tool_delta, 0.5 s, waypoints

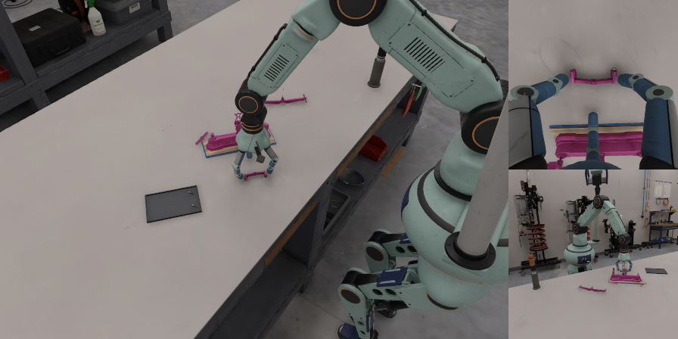R -8 816 787, 0 100 0, -96 0 29, 83, tips 0 -49 147, 43 25 147, -43 25 147. Base. Camera 836, 0 73 69, 100 1 0

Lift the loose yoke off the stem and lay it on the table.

R500500507500500500502t500500500i501501500m499502500
